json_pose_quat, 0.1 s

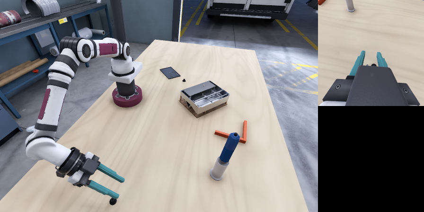R 216 -496 80, 71 8 -70, 11 -99 1, 36. Camera 400 -648 591, -23 71 -66, 95 30 0
{"arm": {"position": [0.216, -0.496, 0.080], "rotation": [0.019, -0.920, -0.053, -0.387], "gripper": 0.036}}

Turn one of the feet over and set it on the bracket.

{"arm": {"position": [0.195, -0.511, 0.090], "rotation": [0.004, -0.922, -0.017, -0.388]}}
